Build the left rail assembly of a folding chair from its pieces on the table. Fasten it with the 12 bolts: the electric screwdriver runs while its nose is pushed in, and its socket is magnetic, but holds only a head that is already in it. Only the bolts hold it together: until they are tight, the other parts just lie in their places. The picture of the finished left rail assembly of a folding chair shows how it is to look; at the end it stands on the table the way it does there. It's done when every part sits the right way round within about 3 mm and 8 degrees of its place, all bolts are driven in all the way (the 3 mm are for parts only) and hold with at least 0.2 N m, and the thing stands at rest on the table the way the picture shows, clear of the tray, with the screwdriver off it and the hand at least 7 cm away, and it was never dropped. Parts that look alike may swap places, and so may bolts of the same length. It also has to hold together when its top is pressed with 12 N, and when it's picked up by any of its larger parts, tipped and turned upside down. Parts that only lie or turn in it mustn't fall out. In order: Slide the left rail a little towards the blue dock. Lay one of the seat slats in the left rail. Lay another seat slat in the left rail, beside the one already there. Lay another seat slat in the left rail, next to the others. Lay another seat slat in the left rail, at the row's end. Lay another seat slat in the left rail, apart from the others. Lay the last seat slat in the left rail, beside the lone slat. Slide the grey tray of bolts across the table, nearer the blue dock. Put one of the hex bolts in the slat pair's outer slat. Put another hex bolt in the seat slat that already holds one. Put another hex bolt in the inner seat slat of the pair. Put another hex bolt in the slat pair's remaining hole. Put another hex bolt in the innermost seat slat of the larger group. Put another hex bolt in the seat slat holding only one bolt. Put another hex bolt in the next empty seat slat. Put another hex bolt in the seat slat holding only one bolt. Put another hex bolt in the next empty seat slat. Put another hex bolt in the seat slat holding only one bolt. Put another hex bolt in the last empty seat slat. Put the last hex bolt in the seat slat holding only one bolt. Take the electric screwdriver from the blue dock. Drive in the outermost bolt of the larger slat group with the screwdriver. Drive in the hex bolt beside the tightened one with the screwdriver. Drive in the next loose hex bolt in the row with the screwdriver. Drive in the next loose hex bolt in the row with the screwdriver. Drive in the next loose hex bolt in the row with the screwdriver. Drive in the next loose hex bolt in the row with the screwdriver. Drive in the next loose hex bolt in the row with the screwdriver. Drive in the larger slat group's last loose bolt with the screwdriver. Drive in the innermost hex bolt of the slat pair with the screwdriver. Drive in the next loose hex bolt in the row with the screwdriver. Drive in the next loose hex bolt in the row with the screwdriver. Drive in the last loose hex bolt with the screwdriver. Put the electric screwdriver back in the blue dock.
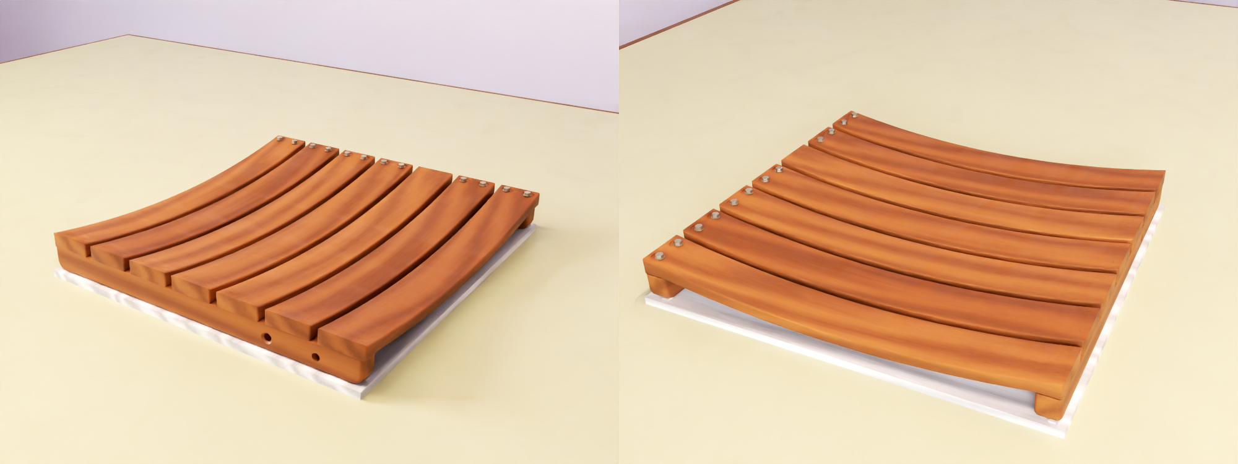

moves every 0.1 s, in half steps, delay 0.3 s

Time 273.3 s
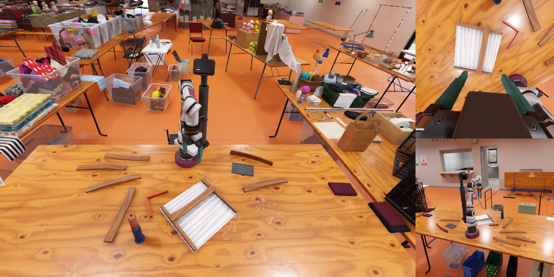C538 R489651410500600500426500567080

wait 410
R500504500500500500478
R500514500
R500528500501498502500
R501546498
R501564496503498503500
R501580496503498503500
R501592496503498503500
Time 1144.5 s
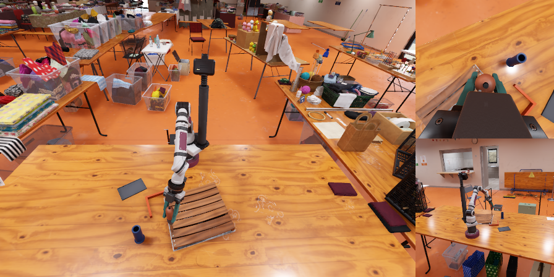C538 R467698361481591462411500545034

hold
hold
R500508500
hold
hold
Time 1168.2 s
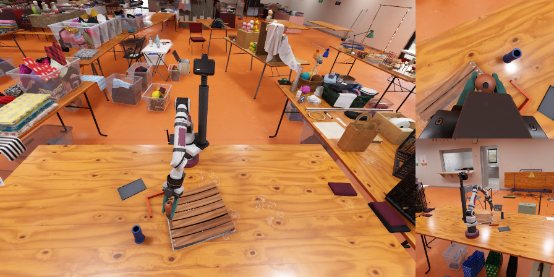C538 R465697367481591463411500545034

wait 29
R499496502
R499492504
R495490511
R490490520
R488492519
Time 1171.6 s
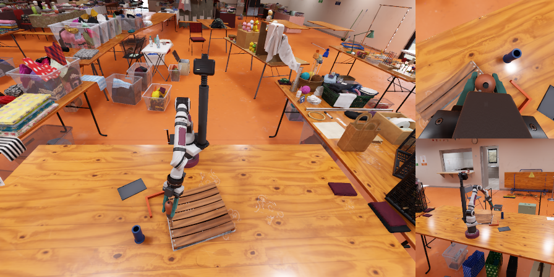C538 R465697367481591463411500545034

R491496516
R495498509
hold
hold
hold
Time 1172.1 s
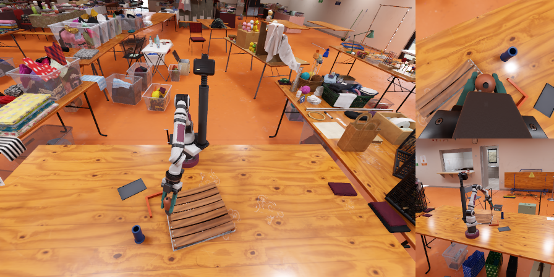C538 R463695371481591463410500545034

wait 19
R500500500
hold
R502502501
R501504502
hold
R501502502
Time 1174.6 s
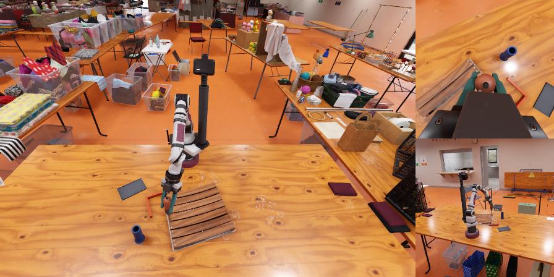C538 R463695371481591463411500545034

R501504502
R501504502
R500504500
R500506500
hold
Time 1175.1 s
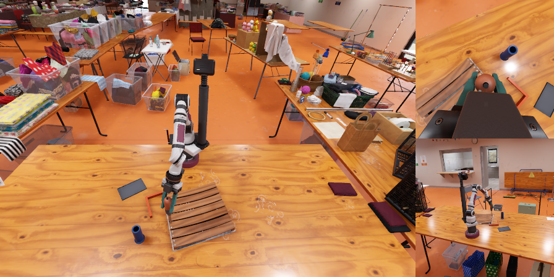C538 R463697372481591463411500545034

hold
R499500502
R499498502
hold
R500498500
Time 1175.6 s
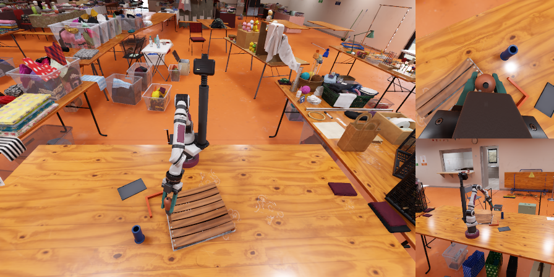C538 R463697372481591463411500545034

hold
hold
hold
R500500500
R500502500
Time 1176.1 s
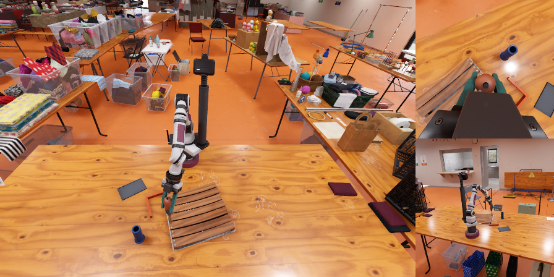C538 R463697372481591463411500545034

R499504502
R499508502
R499510502
hold
R500508500
hold
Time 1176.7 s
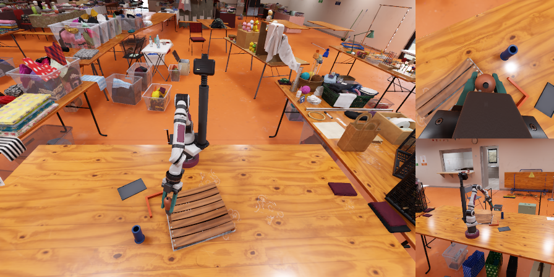C538 R463697372481591462411500545034

hold
hold
hold
hold
hold
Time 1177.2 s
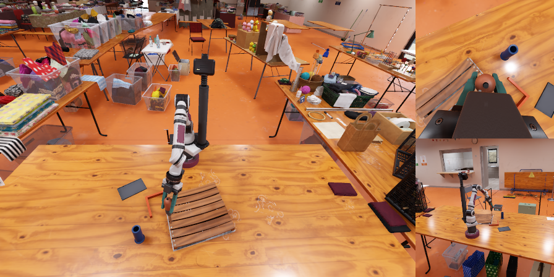C538 R463697372481591463411500545034

hold
R502506501
hold
R500508500
hold
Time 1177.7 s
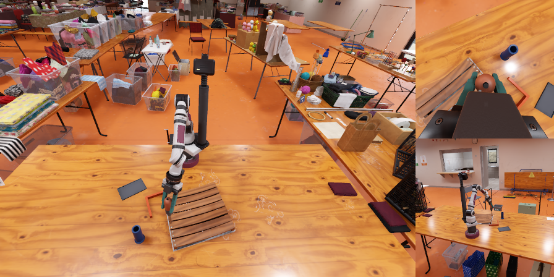C538 R463698372481591462411500545034

hold
hold
hold
hold
hold
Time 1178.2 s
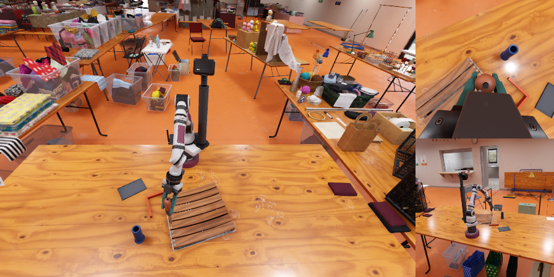C538 R463698372481591463411500545034

hold
hold
hold
hold
hold
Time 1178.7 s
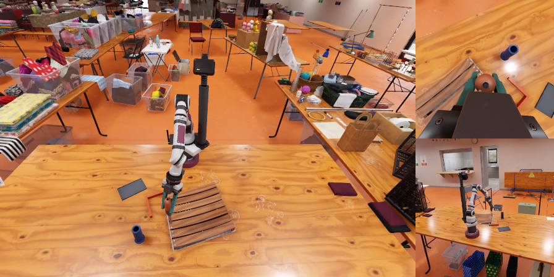C538 R463698372481591463411500545034

R499506502
hold
R500506500
hold
R500506500
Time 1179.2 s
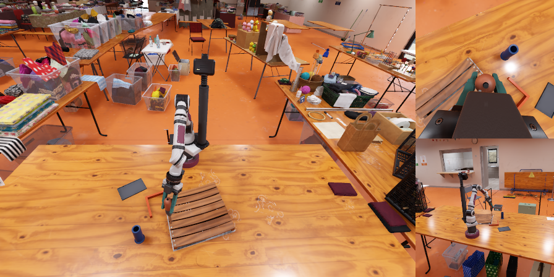C538 R463698372481591462410500545034

hold
hold
R499506502
hold
R499506502
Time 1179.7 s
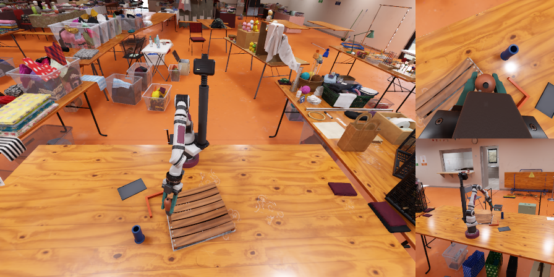C538 R463698372481591463411500545034

R500508500
hold
hold
hold
hold
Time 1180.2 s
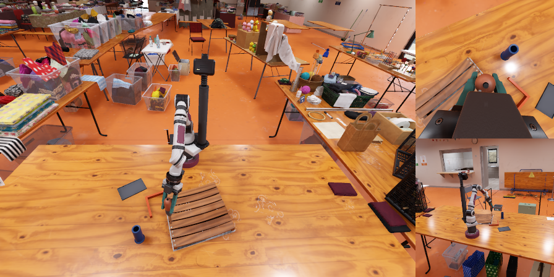C538 R463699372481591462410500545034

R499506502
hold
R500508500
hold
hold
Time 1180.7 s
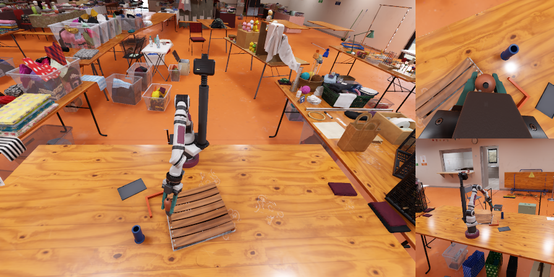C538 R463699372481591462410500545034

hold
hold
R500508500
hold
hold
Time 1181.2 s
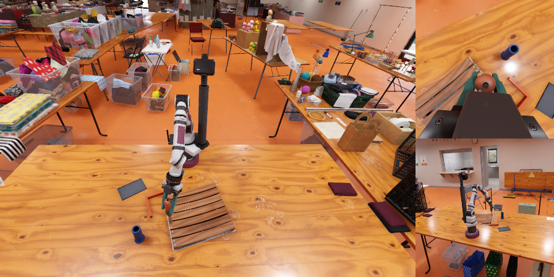C538 R463699372481591463410500545034

hold
R500508500
hold
R499508502
hold
